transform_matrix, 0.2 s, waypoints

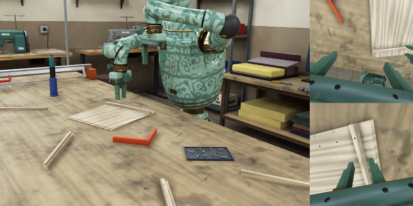R 514 34 63, 0 0 -100, -94 -33 0, 34. L 501 279 252, 0 -1 -100, 0 -100 1, 110. Base. Camera 1259 1327 439, -57 -78 -26, -81 59 2
right matrix: 0.333 -0.943 0.000 0.514 -0.943 -0.333 0.000 0.034 0.000 0.000 -1.000 0.063; gripper: 0.034
left matrix: 1.000 0.002 0.001 0.501 0.002 -1.000 -0.006 0.279 0.001 0.006 -1.000 0.252; gripper: 0.110
base: 0.000 0.000 0.000

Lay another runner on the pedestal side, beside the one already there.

right matrix: 0.333 -0.943 -0.003 0.513 -0.943 -0.333 -0.002 0.034 0.000 0.004 -1.000 0.090
left matrix: 1.000 0.002 0.000 0.501 0.002 -1.000 -0.006 0.279 0.000 0.006 -1.000 0.252
